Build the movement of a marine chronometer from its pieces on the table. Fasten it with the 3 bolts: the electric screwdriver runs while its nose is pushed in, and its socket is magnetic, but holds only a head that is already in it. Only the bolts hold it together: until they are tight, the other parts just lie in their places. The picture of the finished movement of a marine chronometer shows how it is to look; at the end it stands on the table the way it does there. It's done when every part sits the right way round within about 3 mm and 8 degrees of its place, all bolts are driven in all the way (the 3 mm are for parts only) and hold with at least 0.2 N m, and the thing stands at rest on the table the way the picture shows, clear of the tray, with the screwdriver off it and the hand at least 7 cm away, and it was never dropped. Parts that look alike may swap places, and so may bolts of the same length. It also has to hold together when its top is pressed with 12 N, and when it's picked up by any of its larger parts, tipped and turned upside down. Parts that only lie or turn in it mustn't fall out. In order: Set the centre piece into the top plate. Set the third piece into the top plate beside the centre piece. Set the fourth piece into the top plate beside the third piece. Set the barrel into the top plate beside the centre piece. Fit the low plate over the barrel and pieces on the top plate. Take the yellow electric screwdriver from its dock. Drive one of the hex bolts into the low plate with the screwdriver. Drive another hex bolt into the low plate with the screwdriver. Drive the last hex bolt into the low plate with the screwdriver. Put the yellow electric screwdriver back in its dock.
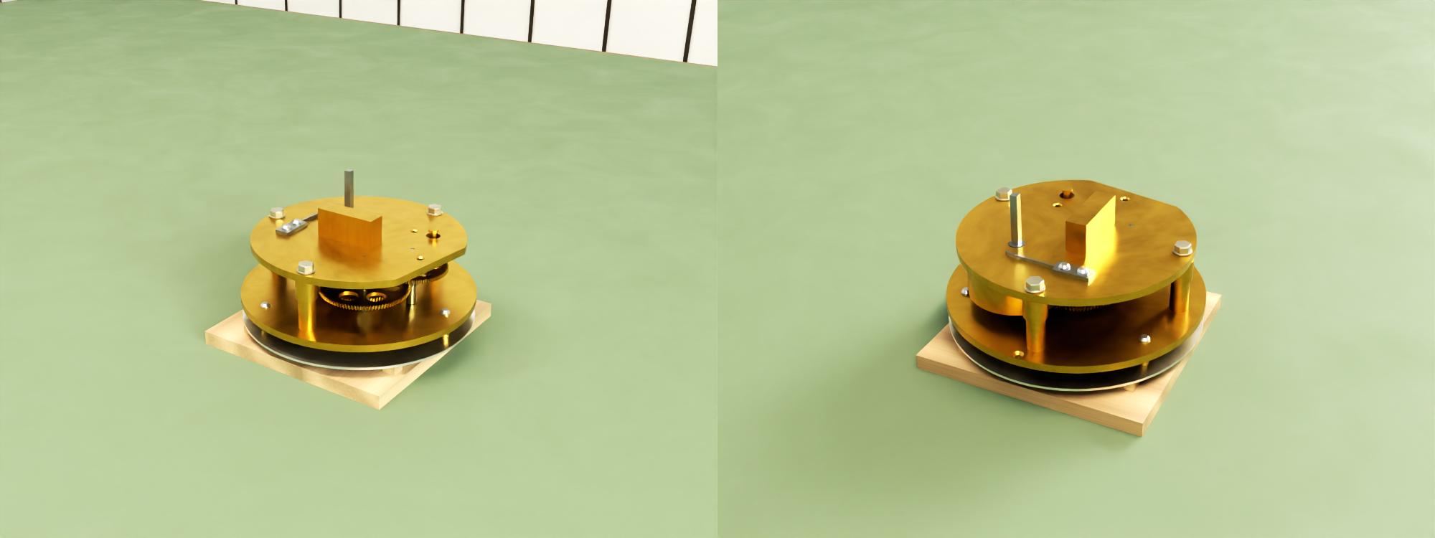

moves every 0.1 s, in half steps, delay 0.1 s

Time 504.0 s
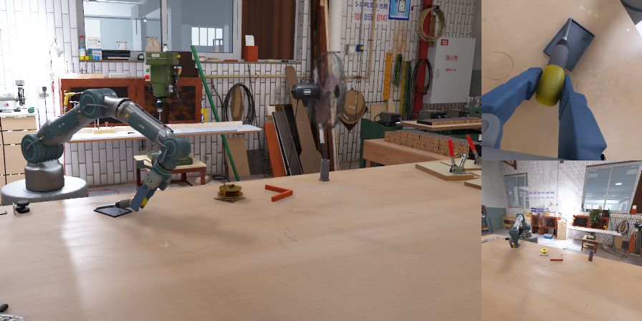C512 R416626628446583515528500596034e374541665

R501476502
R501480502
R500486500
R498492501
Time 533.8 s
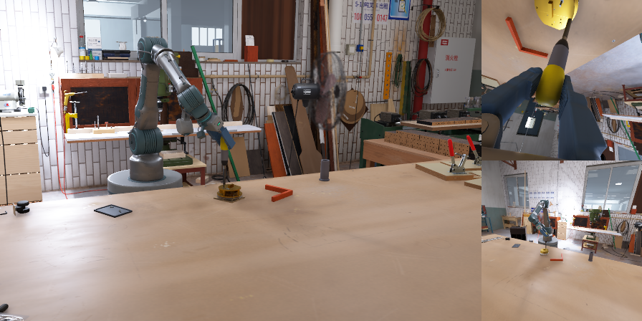C512 R489585696547575546429502570034e411493736

R497494503
hold
R497494503
R497494503
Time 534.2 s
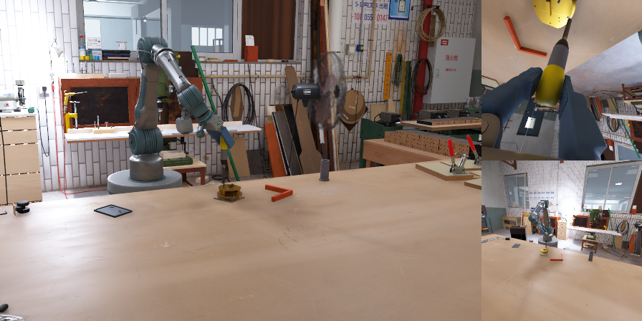C512 R488585697546575547428501570034e411493736

R496494504
R496494504
R496494501
R497494500
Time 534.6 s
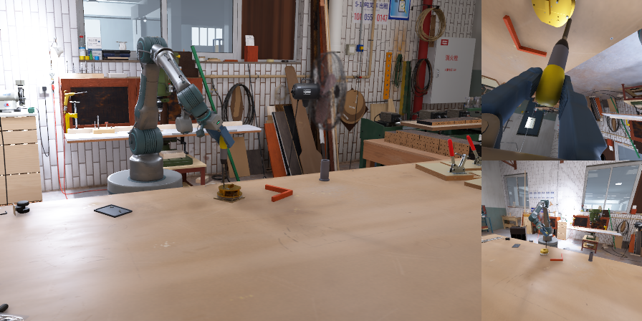C512 R488584697546575547428501570034e410493737

hold
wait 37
R499494501
R499490501
R497484500
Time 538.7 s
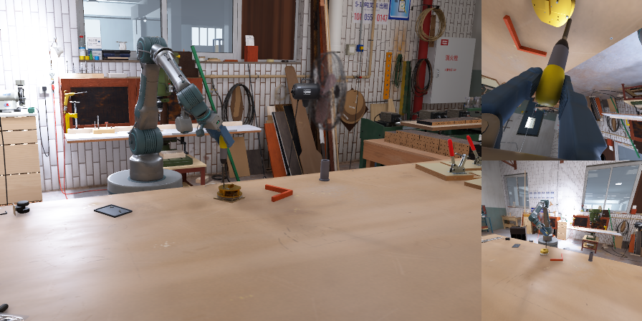C512 R488584697546575547428501570034e410492737

R496478499500502500500
R492472486504508504500
R485470470508514509500
R474476449513524515500
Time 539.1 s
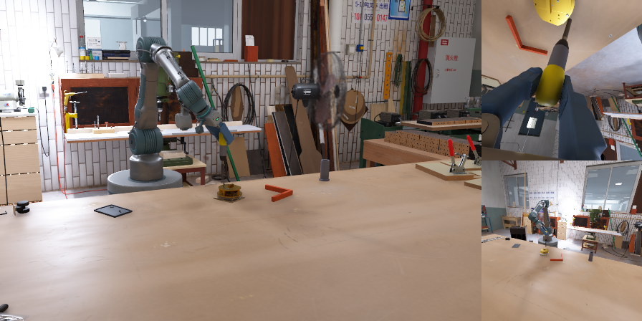C512 R487580696547575546430499572034e409492738

R462486432519534520500
R450498422522540526500
R437510420524542528500
R426514426524544529500
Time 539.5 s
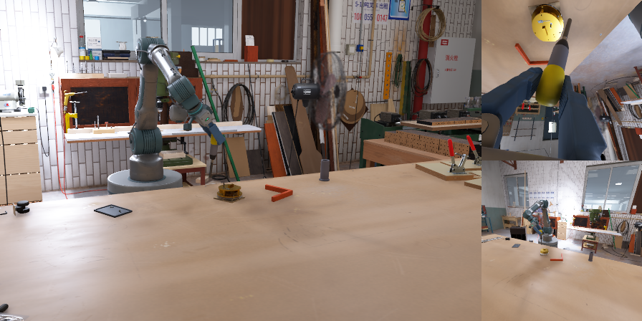C512 R480577682546576546450480584034e410494731

R417516431523546528500
R411518439522546529500
R408522442524544530500
R404524447523544529500
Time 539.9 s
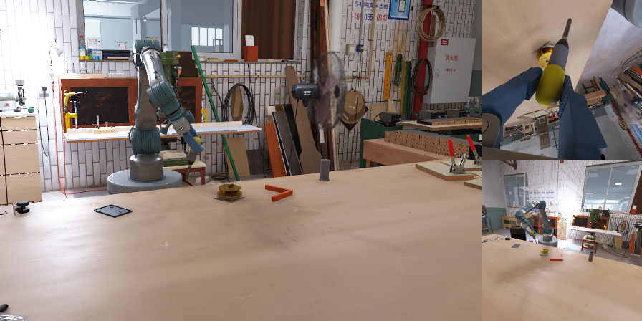C512 R463581667545578544487457589034e408496722

R404528450523546529500
R403526457524548529500
R402526462524548532500
R400526467524548532500
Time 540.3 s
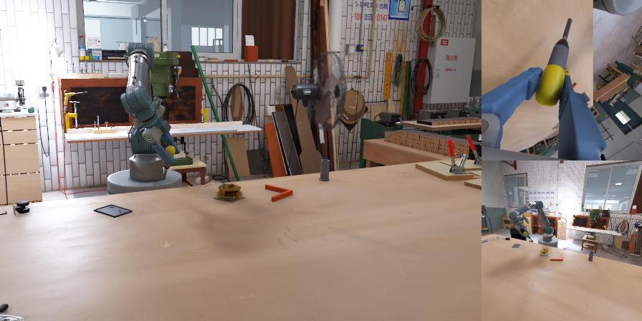C512 R442587656544579543527443577034e403499714

R397528470523550532500
R398530469523550531500
R399530463524550532500
R405530456524550530500
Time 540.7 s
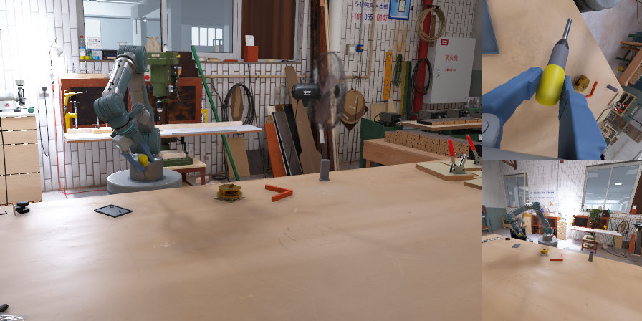C512 R421593648541581542564441550034e396502708

R412530448522552530500
R414532445523552531500
R416532443523550531500
R417534441521550529500
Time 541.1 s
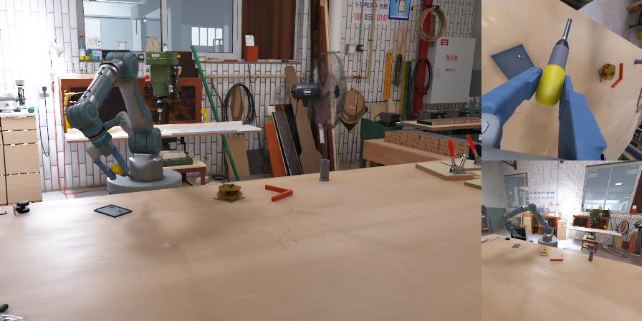C512 R401600637539582541588453511034e388510697

R415534441522550529500
R415536441521550528500
R418540443521550528500
R425542450518548526500
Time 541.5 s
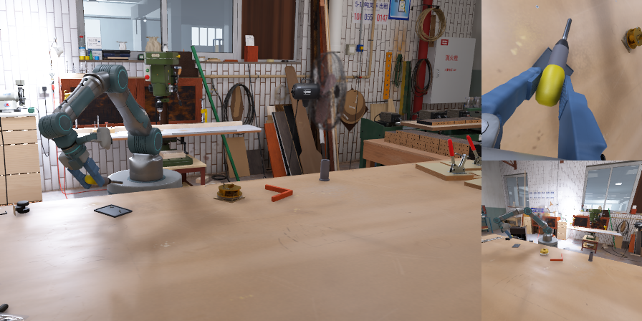C512 R383608624537584540592473470034e379522685

R431544454515544524500
R444542462512534521500
R460542471510524515500
R476536483505516509500
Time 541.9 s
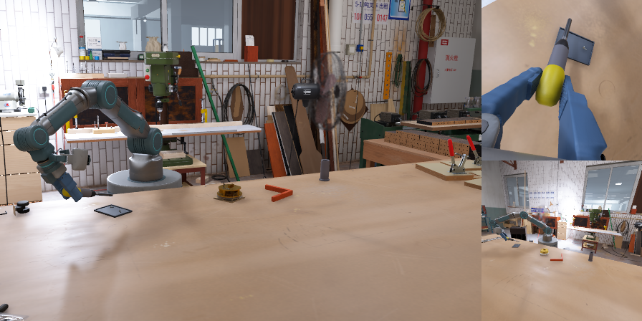C512 R368618614536585539580494440034e372536676

R489528493503508505500
R496516498
R500510500
R500504500
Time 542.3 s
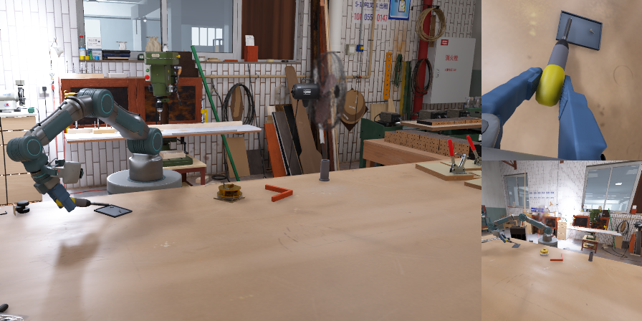C512 R364624611534585539576499435034e370542672

hold
hold
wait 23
R501496504
R502496506
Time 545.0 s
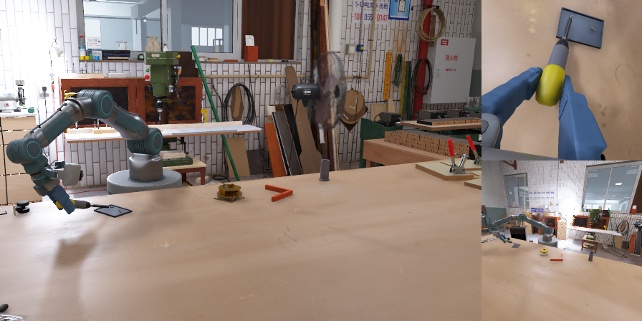C512 R364626611534585539576499435034e370543672

R505498506
R506498508
R507500509
R507498512
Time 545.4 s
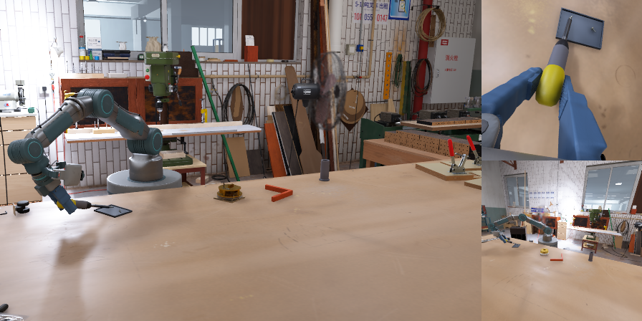C512 R365626611534585539576499435034e370542673

R506498513
R506496513
R504496512
R505496509
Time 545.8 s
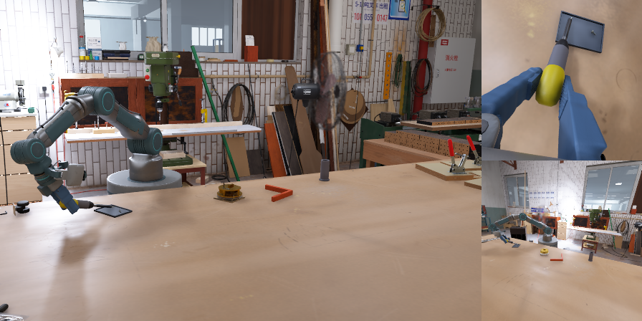C512 R366626614535585539576499435034e370539674

R506496508
R506496508
R503496507
R503496507
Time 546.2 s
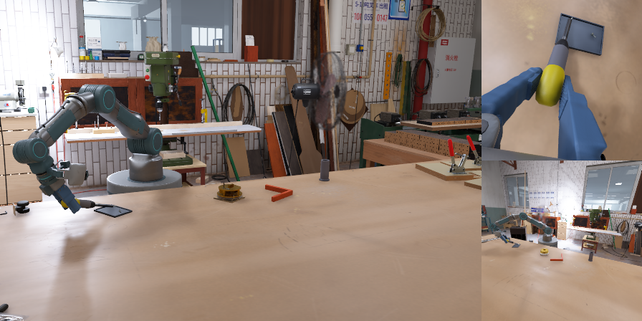C512 R367626615534585539576499435034e371538675

R505496509
R503496508500502500500
R496496511502506499500
R485498517502516499500
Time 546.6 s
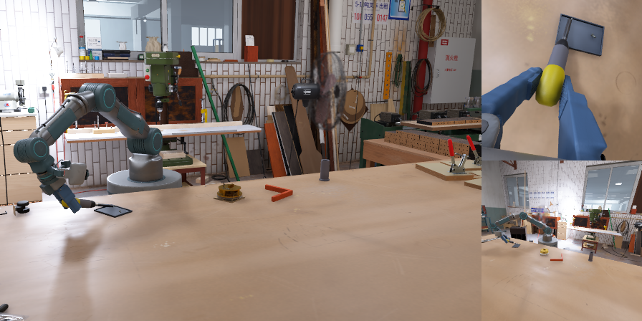C512 R367626615534586538575499434034e371536675

R473496527502528499500
R464494537500538500500
R460494545501542501500
R462494549503544500500
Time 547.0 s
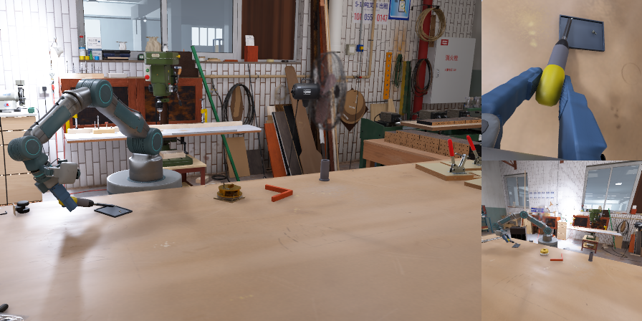C512 R361626620542585531562499421034e367532681

R466494549501544498500
R470494554500546500500
R474496559502546501500
R479496563502544501500
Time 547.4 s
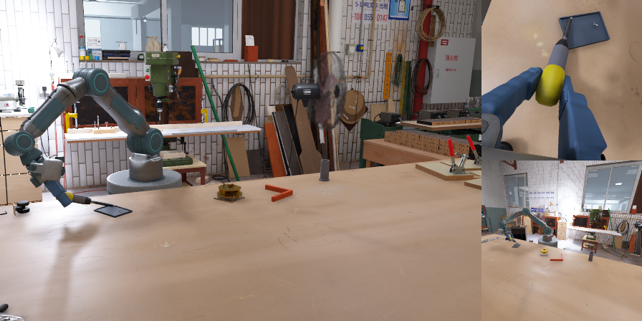C512 R354626630550585515532499405034e361522692

R484498562501542498500
R489496561500542498500
R492496555502538498500
R497496542502528500500
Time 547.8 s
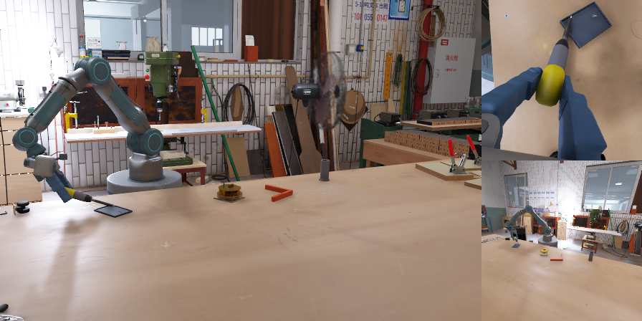C512 R350627643553585498499498400034e360512705

R500498526500516500500
R501496512500506500500
hold
hold
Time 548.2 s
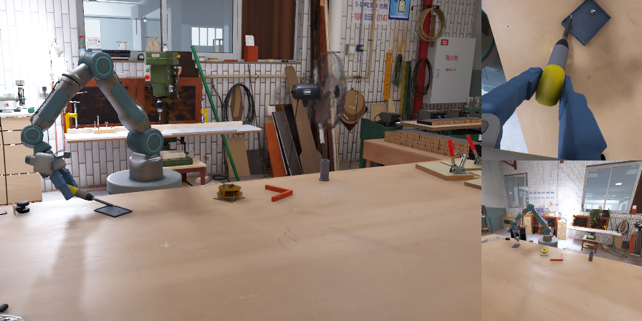C512 R350627649552585491485498401034e360508711

hold
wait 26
R502496500
hold
R506498497
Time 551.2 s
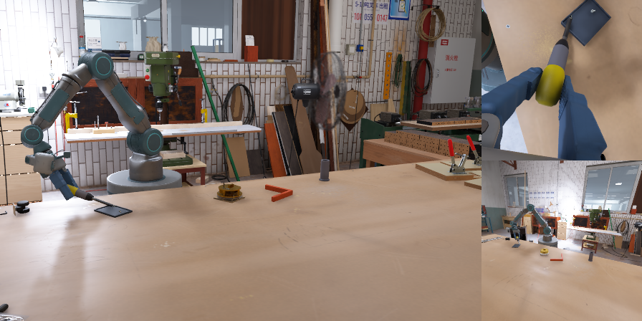C512 R350627649552585491485499401034e360509711

R508498495500502498500
R510498495
R512496497500500500500
R516496496
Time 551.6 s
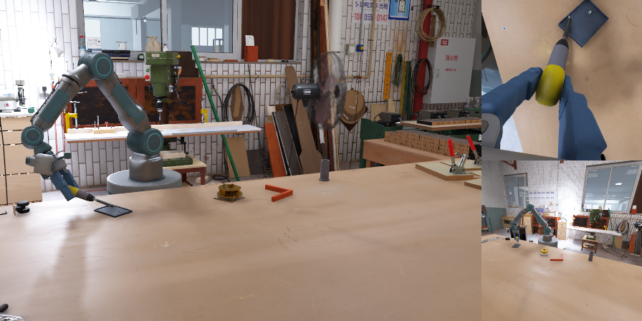C512 R352627647553585491484499401034e361509710

R517496494
R519496490
R521496488
R521496488
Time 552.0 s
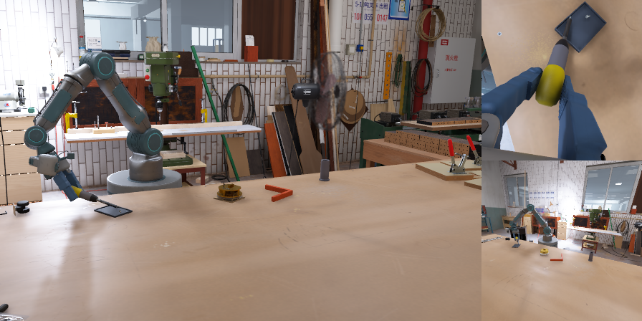C512 R355627645552585491485499401034e362509709

R521496488
R523498487
R523498487
R521498488
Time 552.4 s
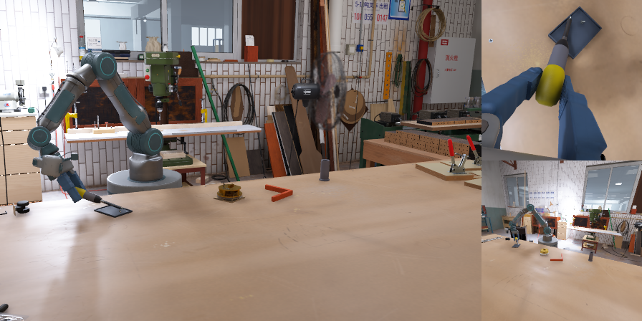C512 R360627642553585491485499401034e364509708

R521496490
R520496496500506502500
R518496502500510502500
R518496512500514500500
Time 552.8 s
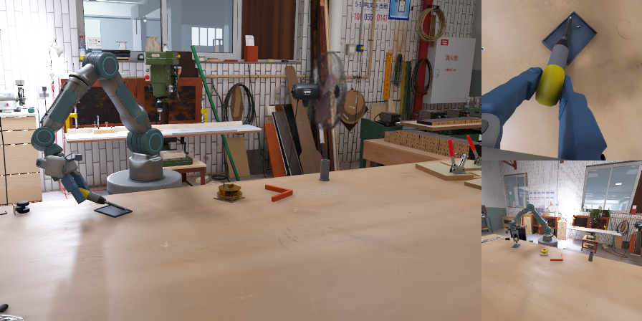C512 R364627640552585490482499402034e366508707

R516496516500516500500
R513496514500512500500
R510496510
R508496507
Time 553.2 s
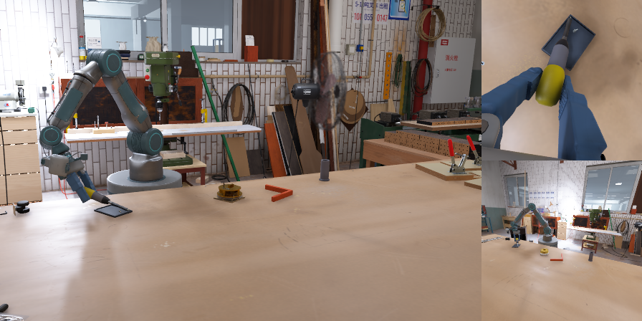C512 R367627642551585485473499404034e369506710

R505496505500500500500
R507498504500500500500
R509500502
R509502502
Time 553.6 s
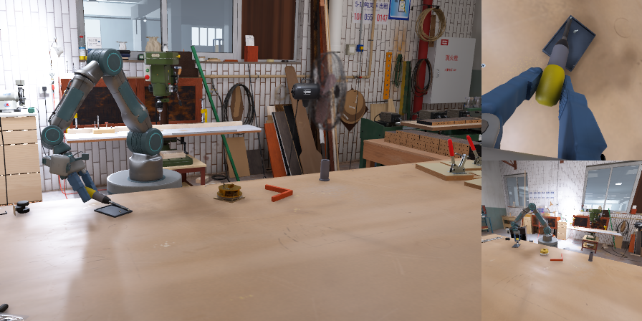C512 R368627643551585484472499404034e370505711

R509502502
R511502504
R511502502
hold
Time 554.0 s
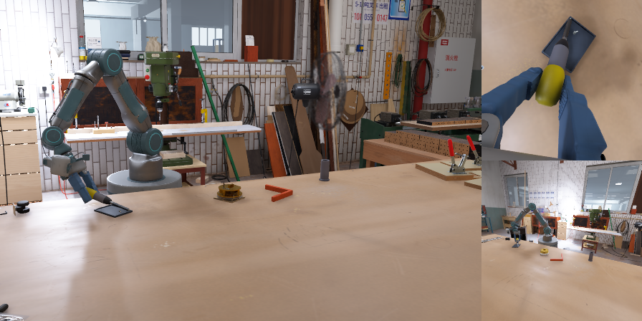C512 R369627643551584484472499404034e370505711

hold
R507500503
hold
hold
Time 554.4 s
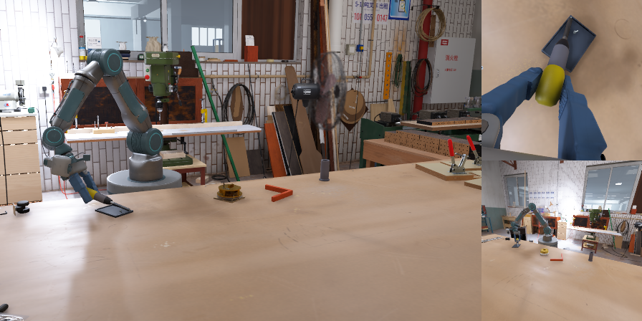C512 R369627642551585484472499404034e370505710

hold
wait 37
R503498503
R501498506
R497496507
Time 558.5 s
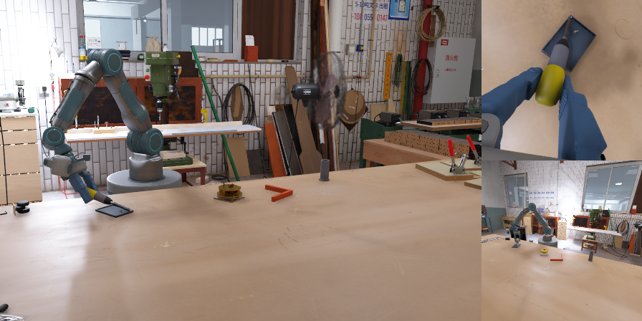C512 R369627642551585484472499404034e370505710

R495494505
R493490506
R493482506
R495476503
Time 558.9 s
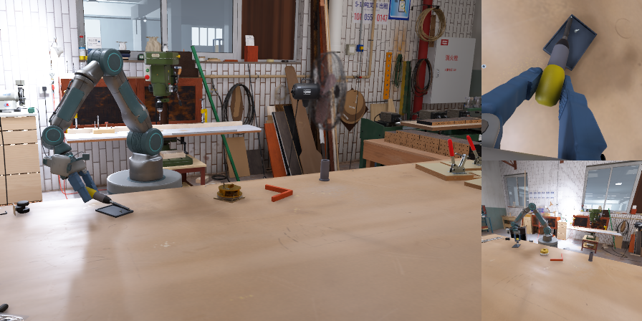C512 R368627643551585485472499404034e370505711

R497472503
R499472502
R499476502
R499480502
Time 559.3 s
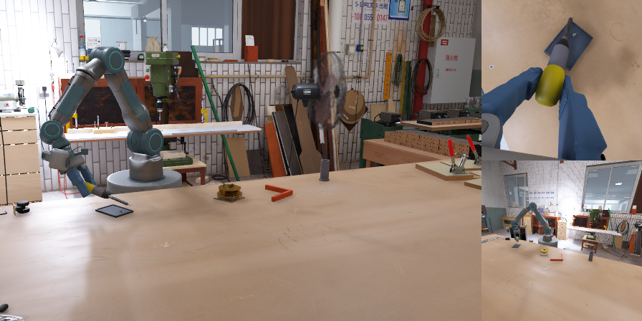C512 R367622643551585485473499404034e371503713

R500486502
hold
hold
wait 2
R500496502
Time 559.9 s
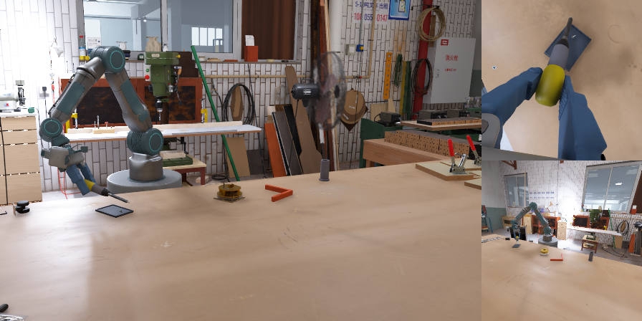C512 R367620643551585485473499404034e371503715

hold
hold
hold
hold
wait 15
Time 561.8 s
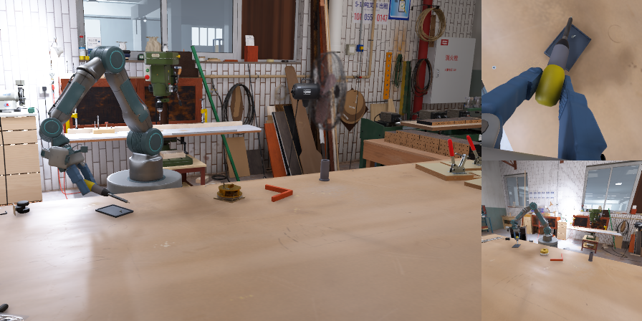C512 R367620643551585485473499404034e371503714

hold
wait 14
R505492505500496500500
R512486506500492502500
R527474508501482506500
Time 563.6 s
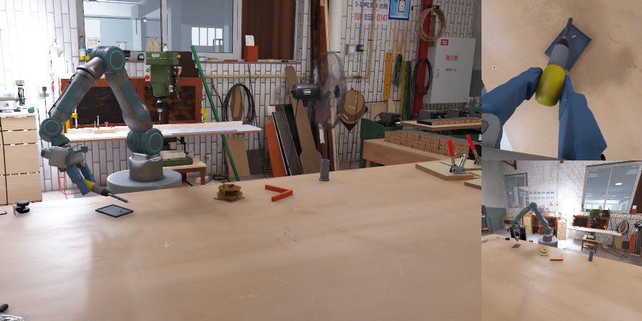C512 R367620643551585485474499404034e371503715

R541466510502470510500
R558458508501458516500
R571452505500450518500
R580450503498444520500
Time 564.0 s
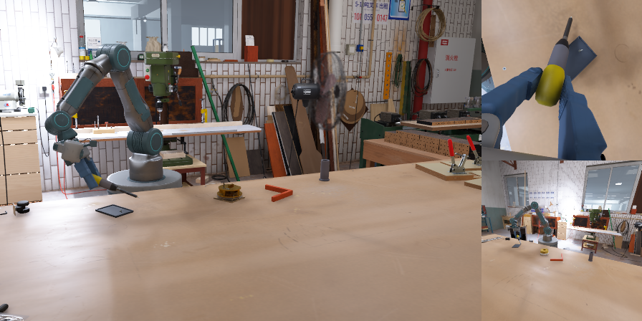C512 R375614645545589496494499400034e378500717

R580454503496442520500
R583458503494442519500
R586460505492442519500
R588462506488442519500
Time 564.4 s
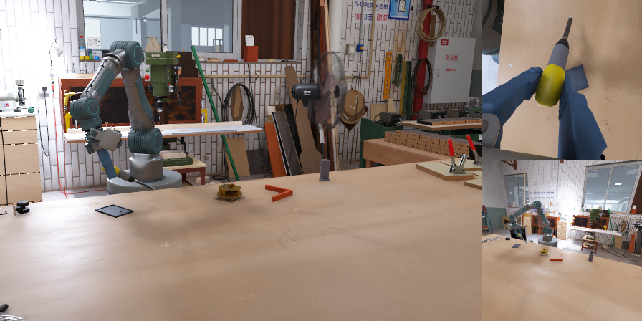C512 R392605645528595510537499407034e390497720

R591462509487442516500
R590462511485442514500
R590464513485442514500
R593466518483442511500
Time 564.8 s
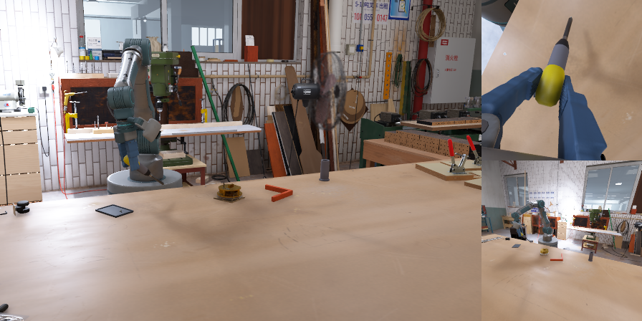C512 R412597646509599509573500432034e399494726

R594470523482442509500
R592468527479442508500
R589468528478442505500
R587468531480442502500
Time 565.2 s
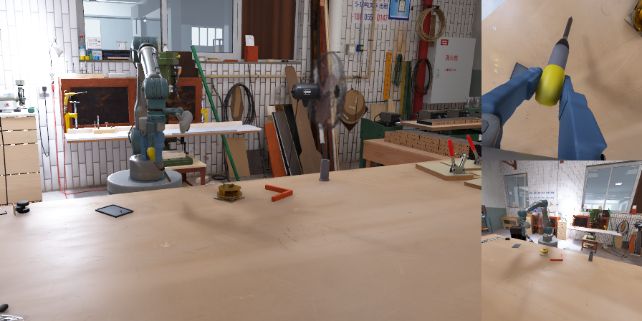C512 R432591650498600496595500470034e404492736

R584468534480442500500
R584466539478440498500
R581466543478440496500
R579466545479442491500
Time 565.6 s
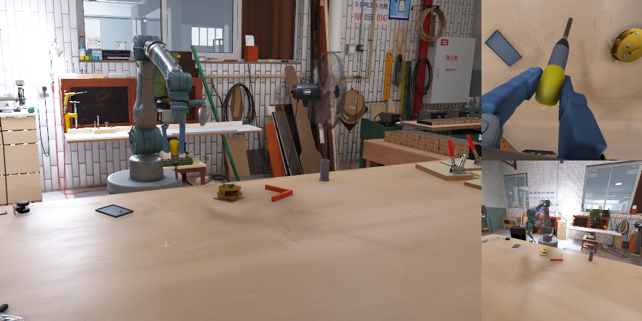C512 R450585657502598479599501514034e403490747

R578466544480442489500
R578466542481440489500
R579468539482440487500
R578470534485442486500
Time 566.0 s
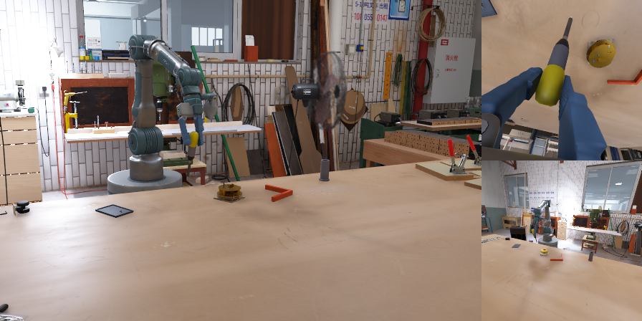C512 R468578666520593468584501555034e398490756

R578472531487444484500
R579474526489448483500
R577478523489450483500
R574482521491452482500
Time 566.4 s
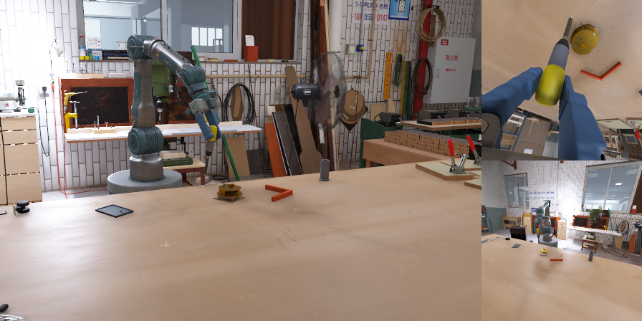C512 R485573673542586471555501584034e396490758

R570484522492454481500
R562492519495458483500
R554500516497464484500
R540510511499472488500
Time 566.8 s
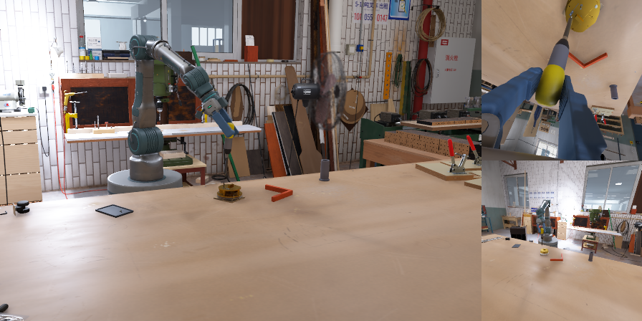C512 R500571677560579484523502597034e400490753

R526516508499480492500
R512520502499490496500
R504516500
R498510500
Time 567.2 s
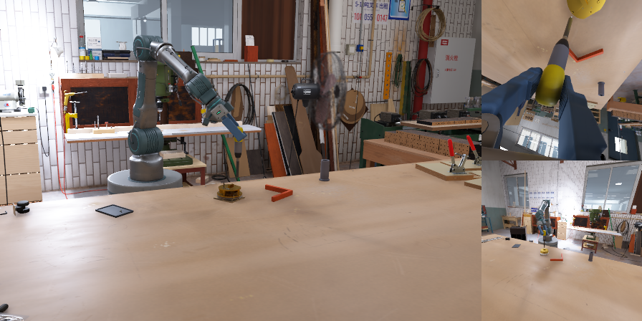C512 R507575679566575493508502600034e405490748

R496504500500500500500
R498500500
R498498500
hold
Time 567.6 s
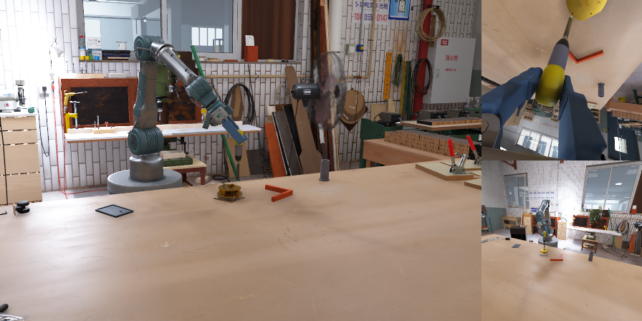C512 R507577679566575493508502600034e406490747

hold
hold
hold
hold
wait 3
